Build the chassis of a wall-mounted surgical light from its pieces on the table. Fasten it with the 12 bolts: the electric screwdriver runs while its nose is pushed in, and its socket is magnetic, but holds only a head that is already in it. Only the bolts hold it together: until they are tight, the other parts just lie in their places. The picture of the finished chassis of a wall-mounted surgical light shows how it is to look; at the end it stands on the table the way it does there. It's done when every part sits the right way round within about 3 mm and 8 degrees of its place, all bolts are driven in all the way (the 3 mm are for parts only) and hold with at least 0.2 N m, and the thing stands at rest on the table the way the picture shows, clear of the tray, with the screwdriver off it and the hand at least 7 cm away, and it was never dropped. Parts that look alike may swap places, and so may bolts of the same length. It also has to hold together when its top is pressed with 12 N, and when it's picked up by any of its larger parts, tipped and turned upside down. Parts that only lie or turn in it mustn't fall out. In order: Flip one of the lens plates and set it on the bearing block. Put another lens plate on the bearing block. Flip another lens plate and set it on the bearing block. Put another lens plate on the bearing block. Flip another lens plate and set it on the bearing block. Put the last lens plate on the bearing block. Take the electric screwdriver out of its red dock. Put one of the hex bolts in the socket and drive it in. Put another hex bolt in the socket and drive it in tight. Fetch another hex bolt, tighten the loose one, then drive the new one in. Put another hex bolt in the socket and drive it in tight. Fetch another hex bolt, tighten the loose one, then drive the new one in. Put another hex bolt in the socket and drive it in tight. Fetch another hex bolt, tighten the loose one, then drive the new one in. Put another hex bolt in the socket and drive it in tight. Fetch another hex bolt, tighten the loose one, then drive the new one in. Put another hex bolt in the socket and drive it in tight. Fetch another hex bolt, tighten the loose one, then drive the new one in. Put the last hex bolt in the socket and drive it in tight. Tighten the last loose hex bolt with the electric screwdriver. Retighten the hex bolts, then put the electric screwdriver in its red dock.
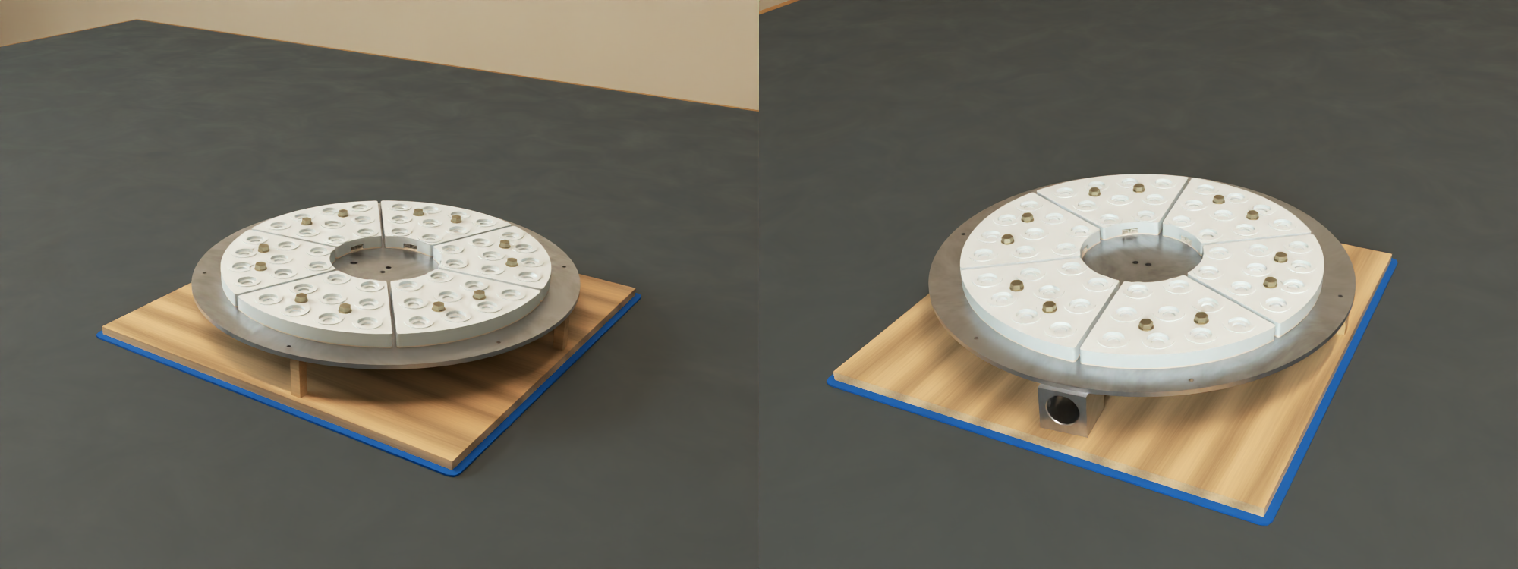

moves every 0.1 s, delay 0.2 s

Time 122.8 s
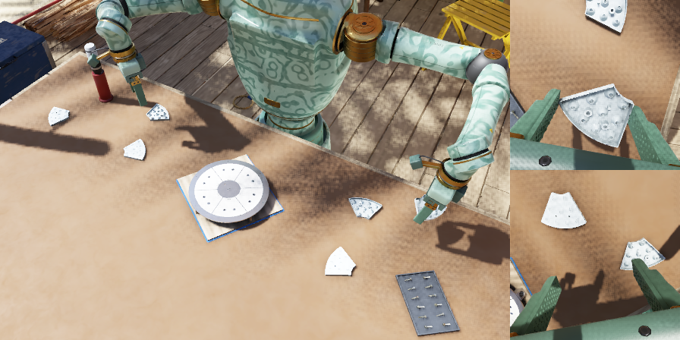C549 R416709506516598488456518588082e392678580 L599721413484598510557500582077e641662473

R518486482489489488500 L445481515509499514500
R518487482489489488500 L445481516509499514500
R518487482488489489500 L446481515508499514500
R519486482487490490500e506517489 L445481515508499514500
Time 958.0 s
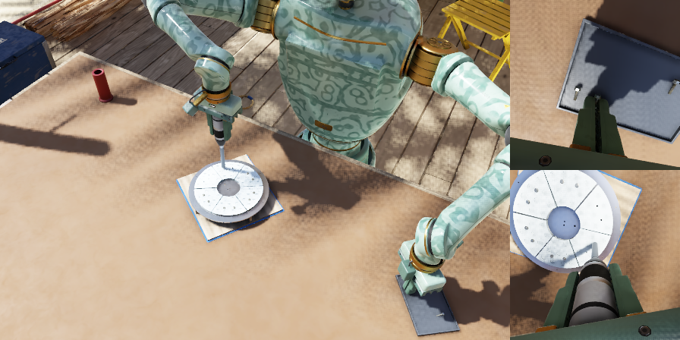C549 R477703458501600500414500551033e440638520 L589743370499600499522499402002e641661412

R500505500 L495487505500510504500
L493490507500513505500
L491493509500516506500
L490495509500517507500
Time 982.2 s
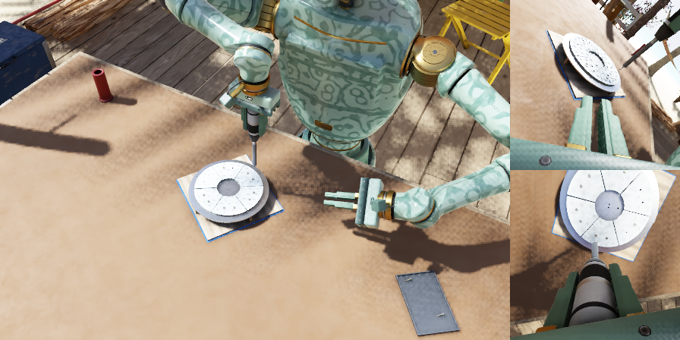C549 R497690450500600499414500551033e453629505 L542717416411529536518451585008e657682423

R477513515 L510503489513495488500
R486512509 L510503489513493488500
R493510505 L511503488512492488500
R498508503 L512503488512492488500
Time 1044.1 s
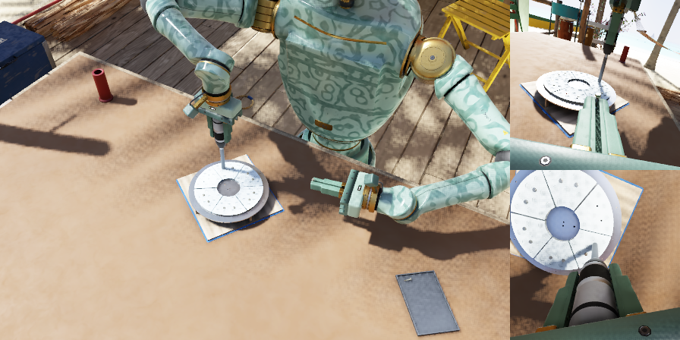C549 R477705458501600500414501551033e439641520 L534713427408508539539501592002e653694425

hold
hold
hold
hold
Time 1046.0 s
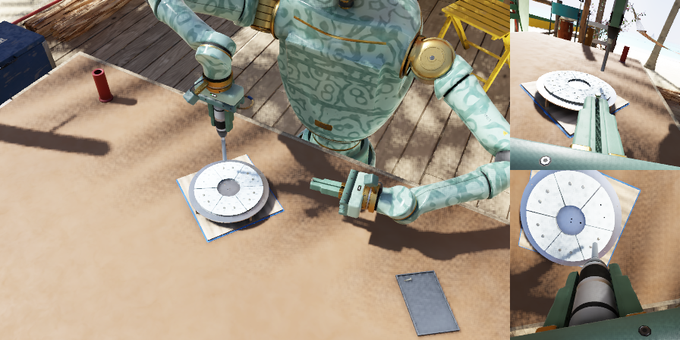C549 R480692457501600500414501551033e442634519 L534713427408508539539501592002e653694425

R541480476
R545485474
R546489473
R545490473
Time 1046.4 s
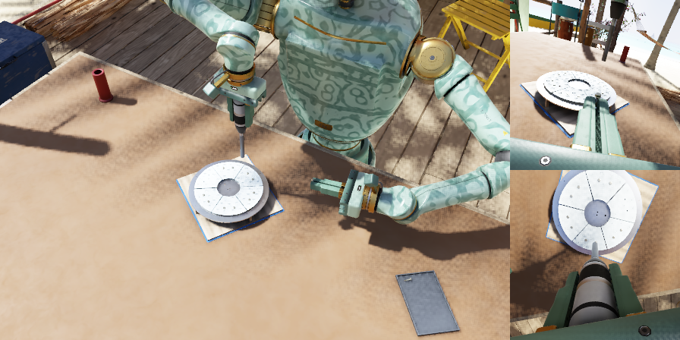C549 R494682448500600500414500551033e452625508 L534714427408508539539501592002e653694425

R542491475 L499500501
R538493477 L496500502
R533497480 L491500504
R527500484 L486500506
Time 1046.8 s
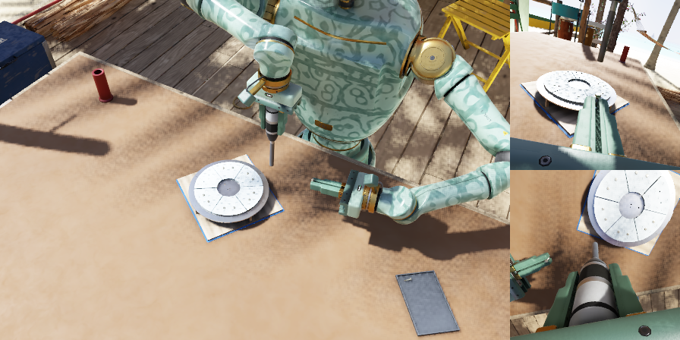C549 R512678436500600500414500551033e468622495 L534714427408508539539501592002e653694425

R521501488 L483500507
R514500492 L486500507
R508499495 L491501505
R504499498 L496500502
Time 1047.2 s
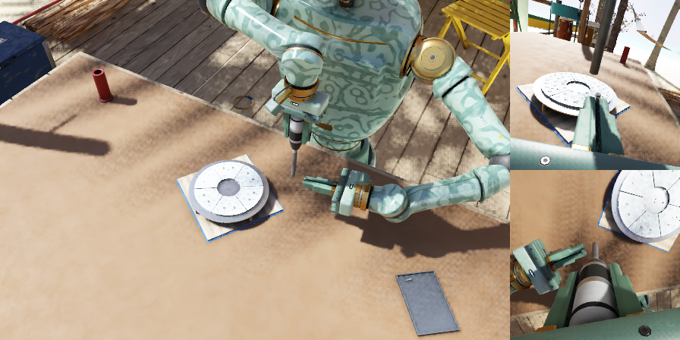C549 R524677429500600500414500551033e480623487 L529714429408508539539501592002e649696423

hold
L500499501
hold
hold
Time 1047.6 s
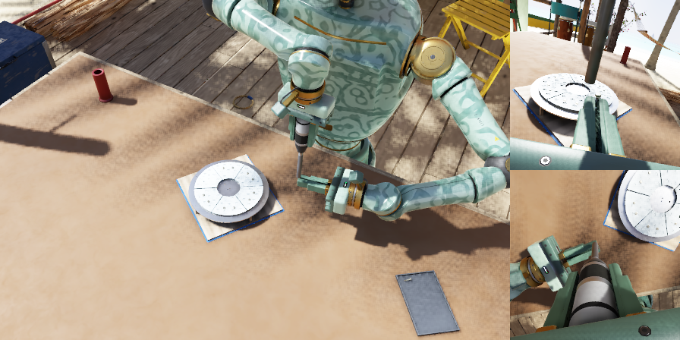C549 R526678427501600500414501551033e482623486 L526714430408508539539501592002e647697422

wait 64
R501499503
R501500505
R502502506
R503503507
R502505506
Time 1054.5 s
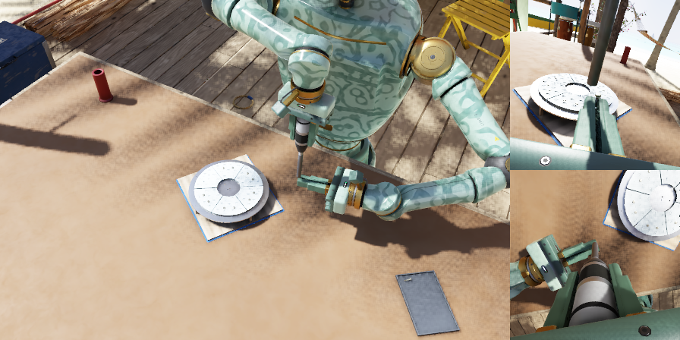C549 R526678428501600500414501551033e481623486 L526714430408508539539501592002e647697422

R501505505
R500506503
R501506501
R501506501
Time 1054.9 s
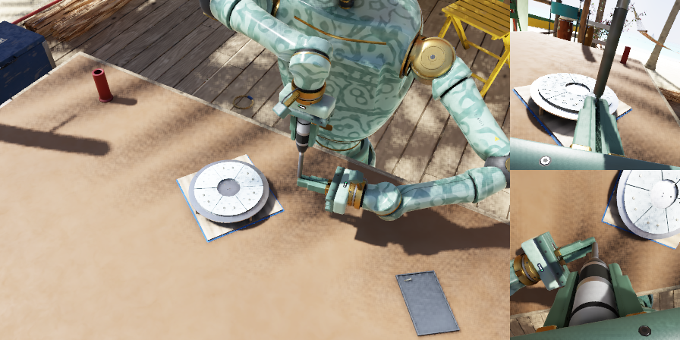C549 R527680430501600499414501551033e480623487 L526714430408508539539501592002e647697422

R500505501 L500497500500501500496
R500504501
L500497501500500501500
hold
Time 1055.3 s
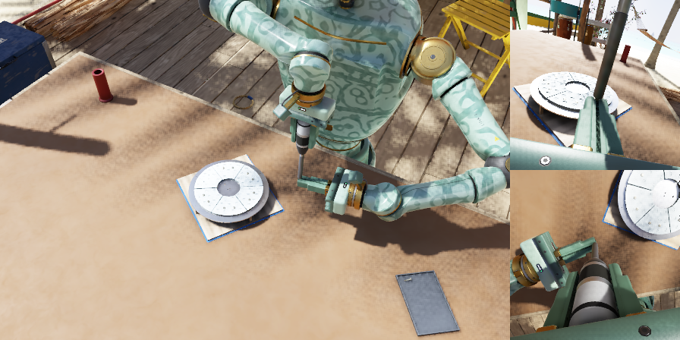C549 R527682430501600499414501551033e480624487 L526715430409509539540501592001e647697422

hold
L500497501500500501509
hold
R500500501 L500498500500500501509
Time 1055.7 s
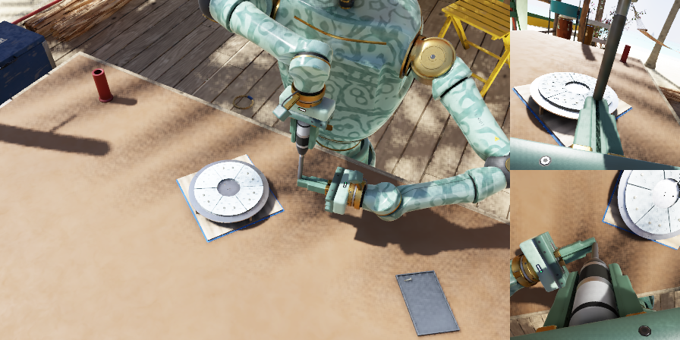C549 R527682430501600499414501551033e480624487 L526715430408509539539501592001e647697422

R500498501
R500498501
hold
hold
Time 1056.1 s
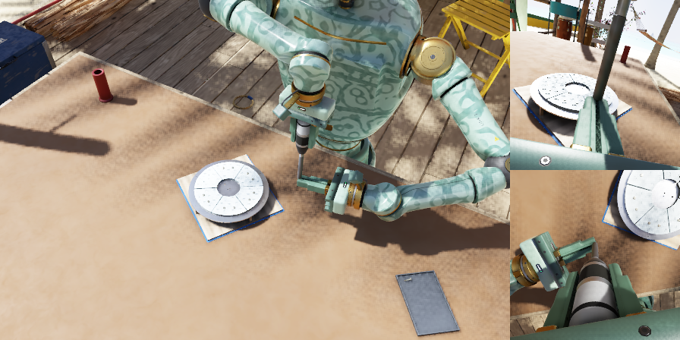C549 R527682430501600499414501551033e480624487 L526714430408508539539501592002e647697422

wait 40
L500499501500500500515
L500499501500500500508
hold
hold
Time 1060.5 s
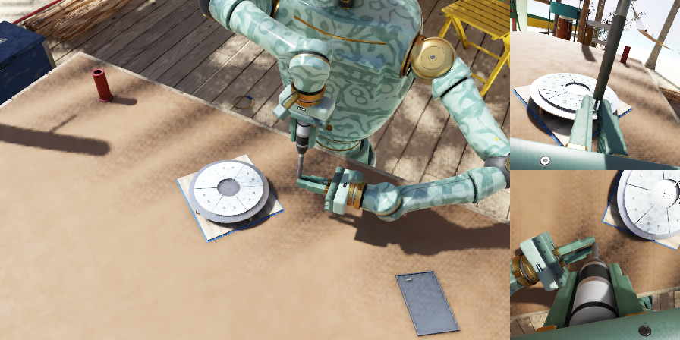C549 R527682430501600500414501551033e480624487 L526714430408508539539501592017e647697422

L501500500
L504499499
L508499498
L513499496501500499500
R499499501 L517499493503499498500
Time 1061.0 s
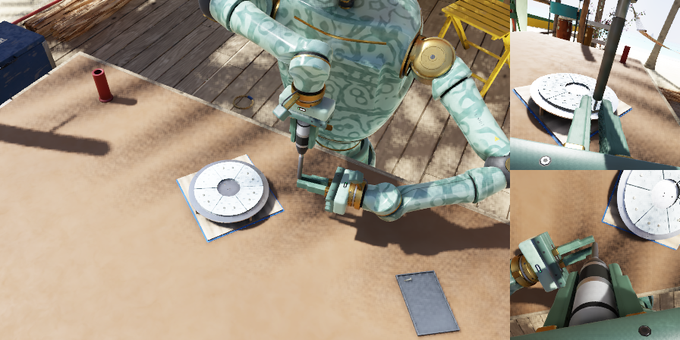C549 R527682430501600499414501551033e480624487 L527714430408508539539501592010e647697422

R494499502 L518500492506499495500
R487501504 L516501491508498492500
R476503507 L512501491511498490500
R466505509 L509502492513498488500
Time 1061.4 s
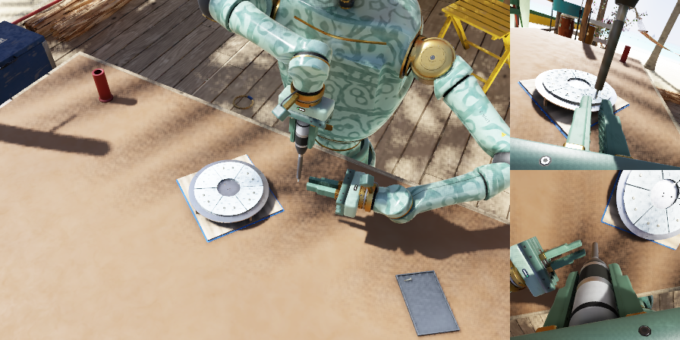C549 R526682430501600500414501551033e479624487 L533714427408510539538496592010e652694424

R456507511 L508503492514497487500
R450508512 L508503493514497487500
R449508513 L508503493514497488500
R449508513 L508503492514497488500e501485496
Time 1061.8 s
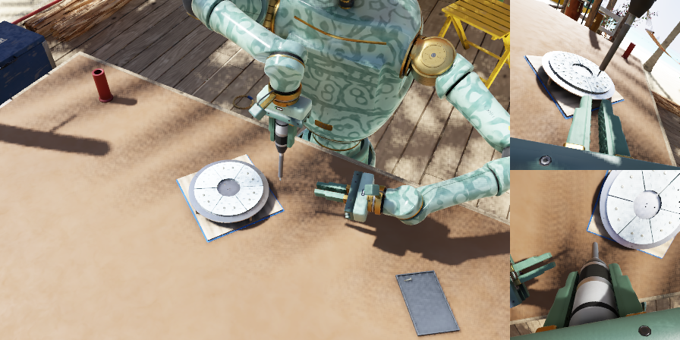C549 R513684434501600499414501551033e468626492 L537715423409519538532474591010e655687423

R449508513 L509503492514497487500
R449508513 L509503492514497487500
R450508513 L509503493513497487500
R452508513 L509503493513496487500
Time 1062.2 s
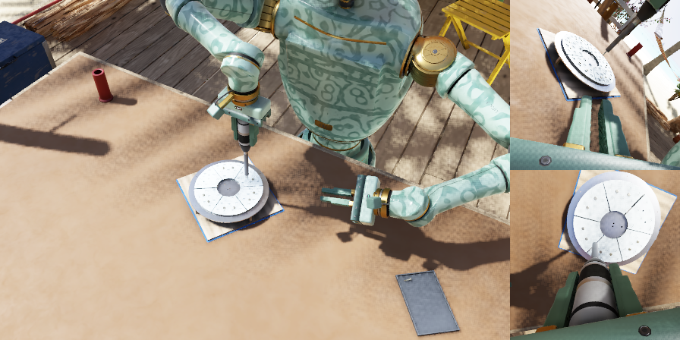C549 R491689439501600499414501551033e453630503 L541717419412528539521450584010e655682422

R457509511 L509503492513495488500
R465510508 L509503492513494488500
R477511505 L509503492513493487500
R487510503 L508502492512493487500
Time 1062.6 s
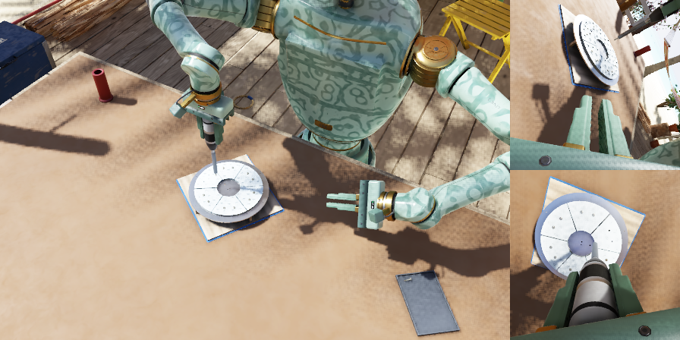C549 R471693445501600499414501551033e444636513 L544719416416536540506432574010e656678421

R495508502 L508502492512493487500
R499506501 L509503493512492487500
R501504500 L509503493512492488500
R501502500 L509503493512493488500
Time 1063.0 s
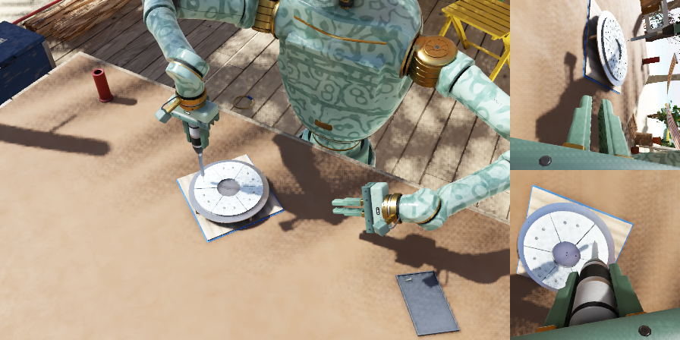C549 R464698446501600500414501551033e441640516 L548720412419545539485421559010e656675421

L509503492512493487500
R500500501 L509503492511492487500
L509502492511491487500
L509502493511491487500
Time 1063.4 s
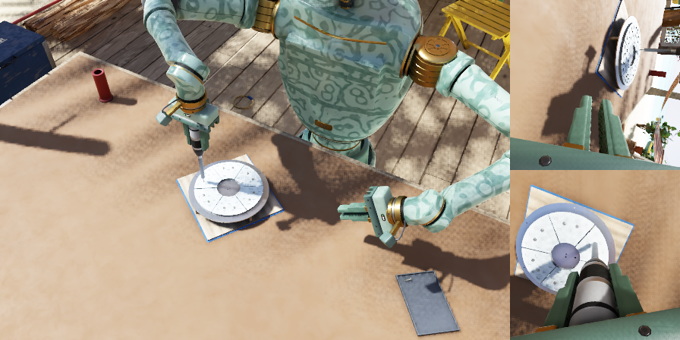C549 R464699446501600500414501551033e441641516 L551722409424553538464417542010e656672420

L509502492511490488500
L509503492510490488500e498491498
L509503492509489488500
L508502492509489488500
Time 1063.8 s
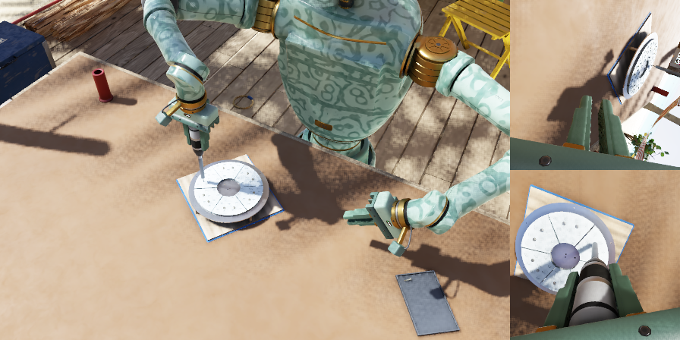C549 R464700446501600500414501551033e440641516 L555724405430560537444420523010e655670420

L509503492509488488500
L510503492509488488500
L510502492509488488500
L509502492509489488500
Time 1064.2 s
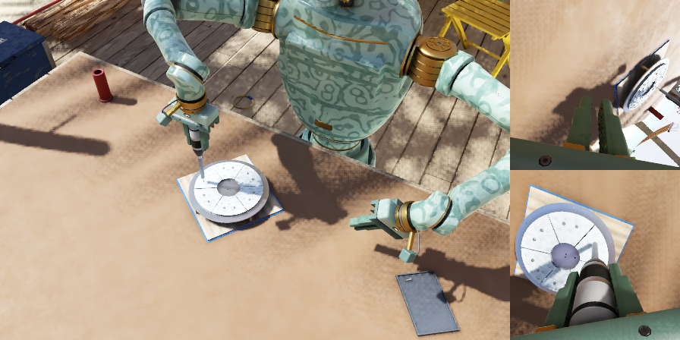C549 R464700446501600500414501551033e440641516 L559725401435567535428430502010e654667419

L509502492509489488500
L509503493509488488500
L509503492508488488500
L509502492507487488500
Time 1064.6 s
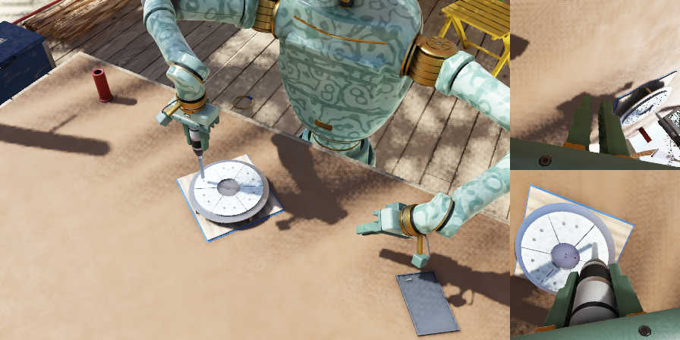C549 R464700446501600500414501551033e440641516 L563726398442574534419445480010e653665418

L509502492506486488500
L510502492506486489500
L510502492505486489500
L509502492505486489500
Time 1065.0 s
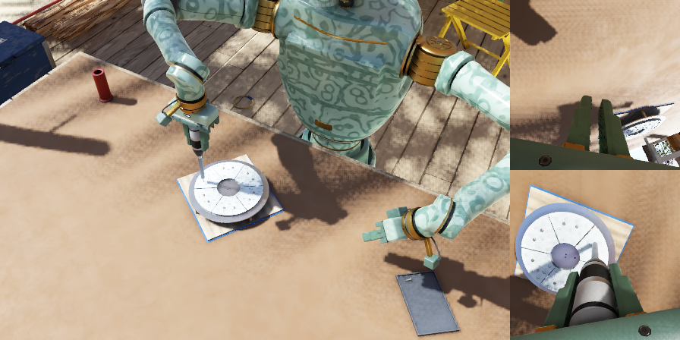C549 R464700446501600500414501551033e440641516 L567728394449580531417463459010e652663417

L509502492505485489500
L509502492505485489500
L510502492505485489500
L509502492505486489500e493492496
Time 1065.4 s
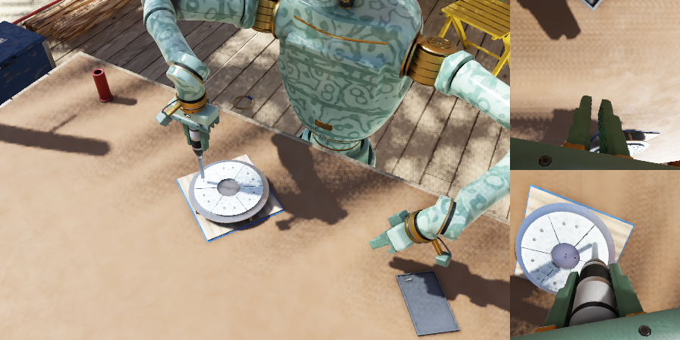C549 R464700446501600500414501551033e440641516 L571729391456585528423480440010e651662417

L509501492505486489500
L509502492505485489500
L510502492504484489500
L510502492503484489500
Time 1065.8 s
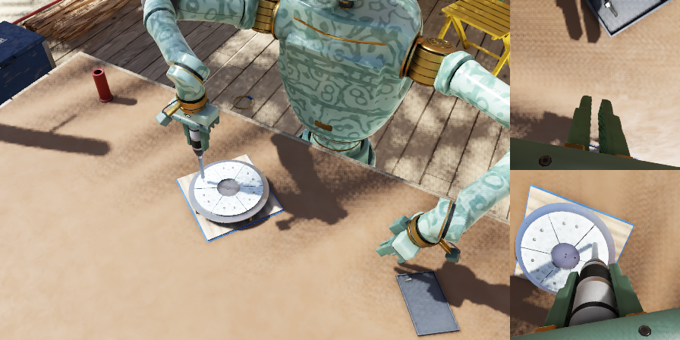C549 R464700446500600500414501551033e440641516 L575730387465590526436496424010e648659415

L510501492502484490500
L510502491501484490500
L509502491500484491500
L509502492500484491500
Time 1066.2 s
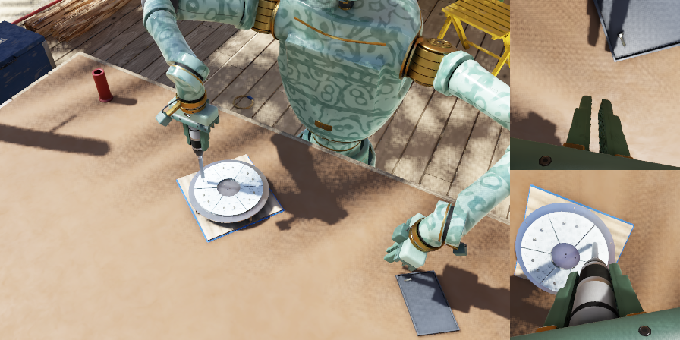C549 R464699446501600500414501551033e440641516 L579731384473594523456509411010e646658415

L509502492501484490500
L510502492501483490500
L510501492500483490500
L510501493500484491500
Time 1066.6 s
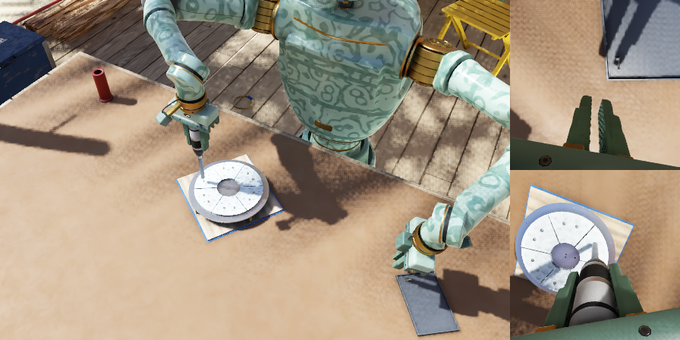C549 R464699446501600500414501551033e440641516 L583732380482597518480514403010e645657414

L509503493501485491500
L508505493501486492500
L506508495500490494500
L504509497500493496500e497507498
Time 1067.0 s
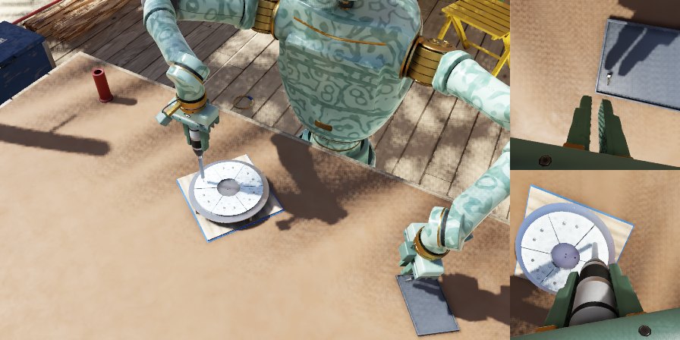C549 R464699446501600500414501551033e440641516 L587733377491598515505516401010e642656413

L503509499
L502506500
L501503501
hold
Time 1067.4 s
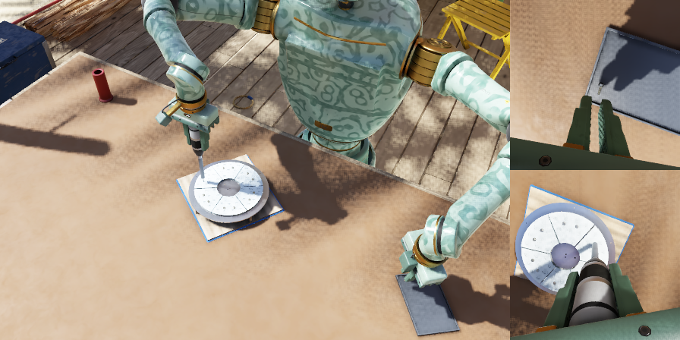C549 R464700446501600500414501551033e440641516 L588736375496599515517516403010e640658412

hold
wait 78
R502500501 L500500500
R503503501 L500503500
R502504500 L501506501500500499500
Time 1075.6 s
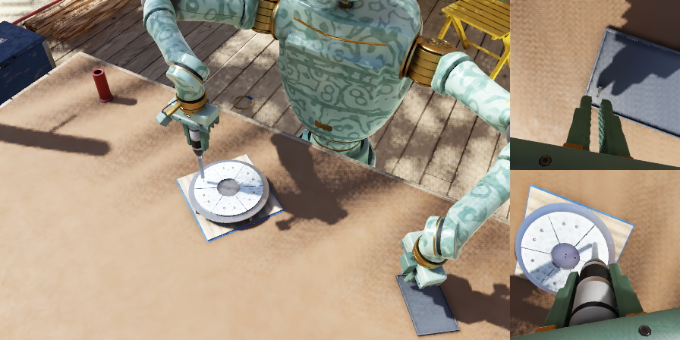C549 R464700446501600500414501551033e440641516 L588737375496599515517515403010e640658412

R500502500 L502509501
R499499501 L502509501
R499498501 L501508501
L500506501
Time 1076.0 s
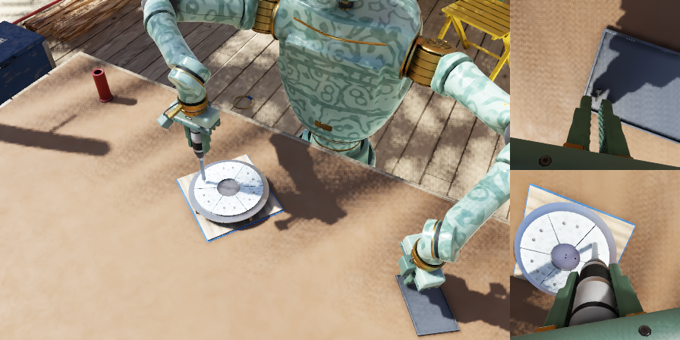C549 R464701446501600500414501551033e440642515 L589740375497599515517515403010e639659411

L500504501
L500502501
hold
L500501500500500500497
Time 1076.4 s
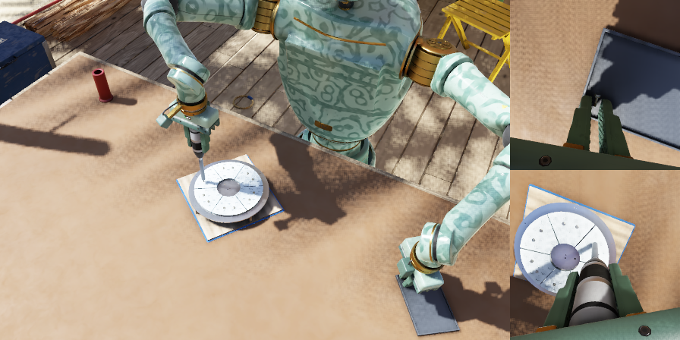C549 R464701446501600500414501551033e440642516 L589743375497599515517515403010e639661411

L500500500500500500509
L500500501500500500497
hold
L501501500498500499505
L501501499494500499500
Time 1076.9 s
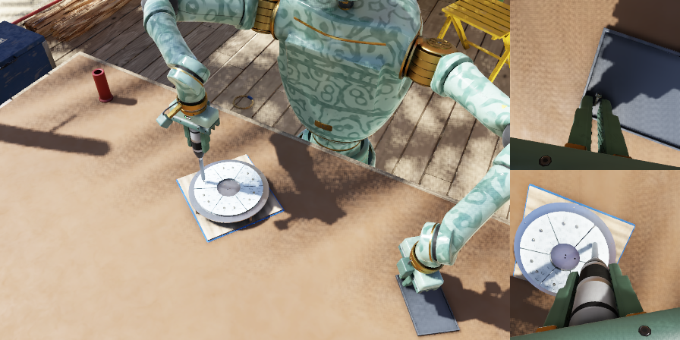C549 R464701446501600500414501551033e440642516 L589743375497599515517515403002e639661411

L501501499491500498500
L501501499489500498500
L501501499491500498500
L501501500495500499500
